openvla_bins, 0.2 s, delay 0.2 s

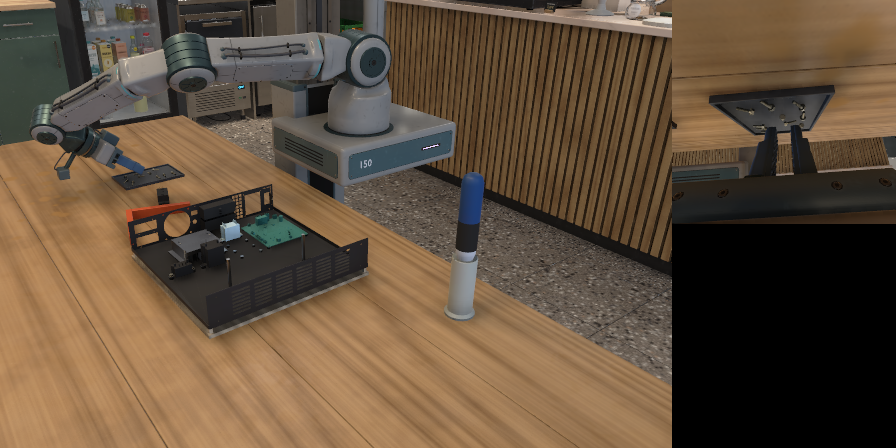R -482 -137 1465, 61 34 71, -63 -34 70, 14. Base. Camera 1304, 0 -90 -43

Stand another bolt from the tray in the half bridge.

128 131 130 128 126 127 23 128 128 128
